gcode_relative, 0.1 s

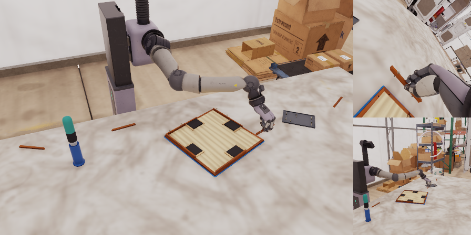R 359 -697 94, 0 1 -100, 35 -94 -1, 0, tips 13 36 104, 20 45 105, 6 44 105, -9 36 48. Base. Camera -325 -1495 914, 27 74 -61, 94 -35 0

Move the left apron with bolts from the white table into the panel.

M100 (base) -13.1 -0.1 0.0
